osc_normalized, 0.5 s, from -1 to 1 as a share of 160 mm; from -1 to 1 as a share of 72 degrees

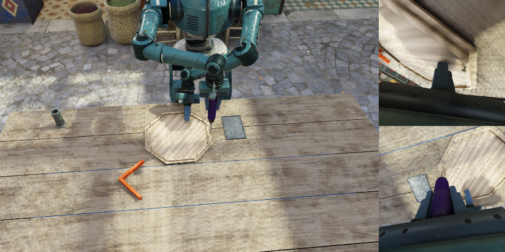R 511 -19 223, 1 0 -100, -1 -100 0, 34. L 384 -113 27, 65 -9 -76, -23 92 -31, 0. Base. Camera 1358 -194 1064, -66 6 -75, 9 100 0

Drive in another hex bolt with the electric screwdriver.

[0.000, 0.000, 0.000, 0.000, 0.000, 0.000, 1.00, 0.000, 0.000, 0.000, 0.000, 0.000, 0.000, 1.00, 0.000, 0.000, 0.000]
